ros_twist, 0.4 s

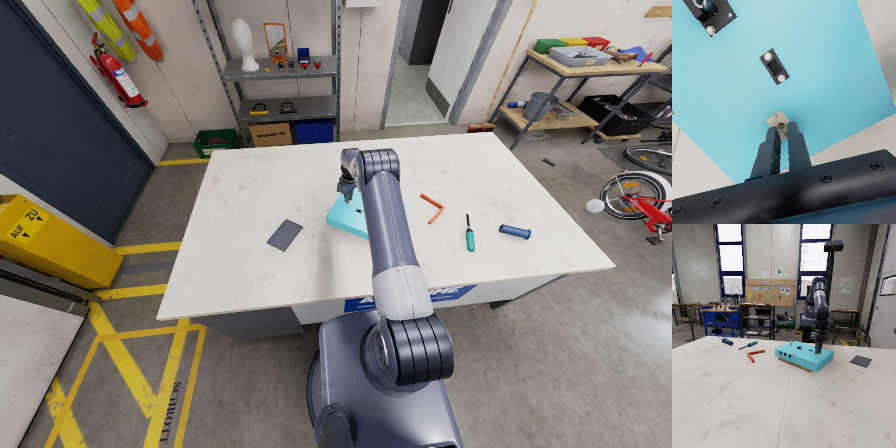R 695 18 87, -1 0 -100, -68 73 1, 12. Base. Head -6 54. Camera 15 146 842, 58 -6 -81, -10 -99 0

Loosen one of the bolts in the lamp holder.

twist: {linear: {x: -0.006, y: -0.014, z: 0.001}, angular: {x: -0.01, y: 0.01, z: -1.68}}
gripper: {position: 0.012}
cmd_vel: {linear: {x: 0.000, y: 0.000}, angular: {z: 0.000}}
head: {pan: 0.00, tilt: 0.00}
